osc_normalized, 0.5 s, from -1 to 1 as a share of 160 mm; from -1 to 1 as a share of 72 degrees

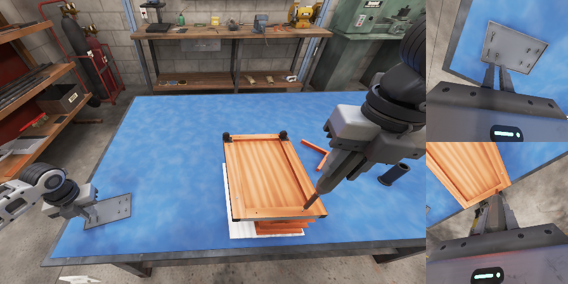R 301 -231 1110, 0 0 -100, -21 -98 0, 29. L 341 394 819, 0 0 -100, 39 -92 0, 12. Base. Head 0 45. Camera 121 0 1364, 71 0 -71, 0 -100 0

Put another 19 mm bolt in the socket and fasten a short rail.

[0.009, -0.016, -0.001, 0.000, 0.000, 0.000, 1.00, 0.000, 0.000, 0.000, 0.000, 0.000, 0.000, 0.78, 0.000, 0.000, 0.000, 0.000, 0.000]
